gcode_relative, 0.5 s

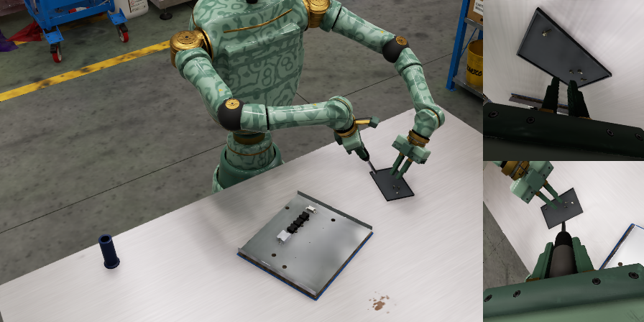R 534 91 212, 1 50 -87, 86 -45 -25, 29. L 550 241 52, 0 -53 -84, 98 15 -10, 15. Base. Camera 1606 -896 1380, -68 36 -64, 51 86 -5

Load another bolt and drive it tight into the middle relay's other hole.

T1 G91 G1 X-5.6 Y-108.6 Z10.5 A-13.6 B-0.1 C-0.2 S0.3
T2 G91 G1 X32.2 Y-14.0 Z0.3 A27.1 B1.7 C26.0 S15.4
